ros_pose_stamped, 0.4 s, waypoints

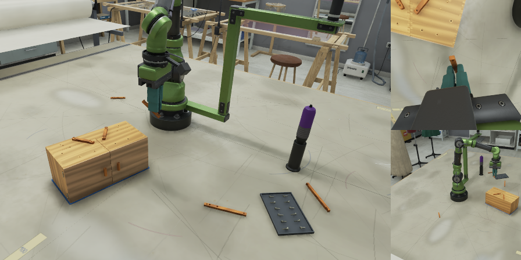R 291 147 983, 1 -3 -100, -99 -17 0, 8. Camera 879 607 1348, -75 -42 -51, -52 85 6
pose: {position: {x: 0.2906, y: 0.1466, z: 0.9825}, orientation: {x: 0.764, y: -0.645, z: 0.011, w: 0.009}}
gripper: {position: 0.0079}

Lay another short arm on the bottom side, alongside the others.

pose: {position: {x: 0.2890, y: 0.1237, z: 0.9748}, orientation: {x: 0.895, y: -0.441, z: -0.062, w: -0.030}}
gripper: {position: 0.0054}
